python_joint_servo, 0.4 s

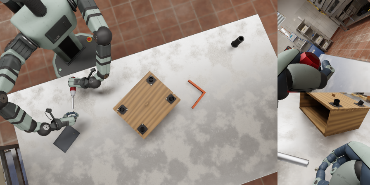R joints 135 42 -16 100 -35 -36 -42, 435 -293 99, -34 46 -82, 85 53 -5, 0, tips 15 34 90, 16 44 92, 6 37 56, -8 35 49. L joints 101 -17 30 77 -44 -45 -85, 291 -171 62, -34 -26 -90, 71 56 -43, 0, tips 30 -55 86, 17 -29 60, 5 -28 60, -7 -25 56. Torso joints 665. Base. Camera 779 -100 1418, -10 11 -99, 75 66 0
right.servo_j([2.365, 0.736, -0.274, 1.743, -0.603, -0.630, -0.724])
right.gripper.move(0.000)
right.move_thumb(0.015, 0.034, 0.090)
right.move_index(0.016, 0.044, 0.092)
right.move_middle(0.006, 0.037, 0.056)
right.move_ring(-0.008, 0.035, 0.049)
left.servo_j([1.771, -0.293, 0.525, 1.338, -0.771, -0.794, -1.482])
left.gripper.move(0.000)
left.move_thumb(0.030, -0.055, 0.086)
left.move_index(0.017, -0.029, 0.060)
left.move_middle(0.005, -0.028, 0.060)
left.move_ring(-0.007, -0.025, 0.056)
torso.move(0.665)
base.move(0.000, 0.000, 0.000)

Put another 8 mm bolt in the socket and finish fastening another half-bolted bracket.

right.servo_j([2.195, 0.764, -0.107, 1.513, -0.669, -0.935, -0.674])
right.move_thumb(0.016, 0.037, 0.089)
right.move_index(0.016, 0.041, 0.091)
right.move_middle(0.006, 0.037, 0.057)
left.servo_j([1.777, -0.293, 0.524, 1.343, -0.772, -0.789, -1.485])
left.move_thumb(0.028, -0.059, 0.083)
left.move_index(0.018, -0.038, 0.046)
left.move_middle(0.005, -0.037, 0.048)
left.move_ring(-0.008, -0.035, 0.044)
